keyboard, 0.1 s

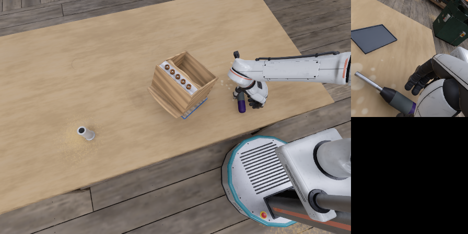R 365 795 412, -8 99 6, 100 8 1, 55, tips 21 29 177, 30 105 178, 6 105 178, -18 106 173, -39 109 155. Base. Camera 838, 2 94 35, 100 -3 0

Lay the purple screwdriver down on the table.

> d1 r10 w1
